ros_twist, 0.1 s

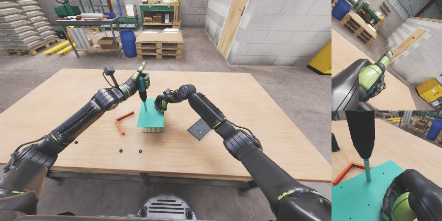R 553 68 876, -28 41 -87, 82 57 0, 0, tips 19 39 105, 20 50 106, 7 44 67, -10 42 59, -21 40 54. L 563 67 1082, 30 -95 -10, -95 -30 2, 0, tips 65 -96 80, 22 -36 68, 5 -35 71, -11 -35 73, -28 -42 78. Base. Head 2 47. Camera 100 3 1366, 68 2 -73, 3 -100 0

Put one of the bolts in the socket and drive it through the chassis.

right_twist: {linear: {x: 0.000, y: 0.000, z: 0.000}, angular: {x: 0.00, y: 0.00, z: 0.00}}
right_gripper: {position: 0.000}
right_thumb: {thumb_x: 0.000, thumb_y: 0.000, thumb_z: 0.000}
right_index: {index_x: 0.000, index_y: 0.000, index_z: 0.000}
right_middle: {middle_x: 0.000, middle_y: 0.000, middle_z: 0.000}
right_ring: {ring_x: 0.000, ring_y: 0.000, ring_z: 0.000}
right_little: {little_x: 0.000, little_y: 0.000, little_z: 0.000}
left_twist: {linear: {x: 0.000, y: 0.000, z: 0.000}, angular: {x: 0.00, y: 0.00, z: 0.00}}
left_gripper: {position: 0.000}
left_thumb: {thumb_x: 0.000, thumb_y: 0.000, thumb_z: 0.000}
left_index: {index_x: 0.000, index_y: 0.000, index_z: 0.000}
left_middle: {middle_x: 0.000, middle_y: 0.000, middle_z: 0.000}
left_ring: {ring_x: 0.000, ring_y: 0.000, ring_z: 0.000}
left_little: {little_x: 0.000, little_y: 0.000, little_z: 0.000}
cmd_vel: {linear: {x: 0.000, y: 0.000}, angular: {z: 0.00}}
head: {pan: 0.00, tilt: 0.00}
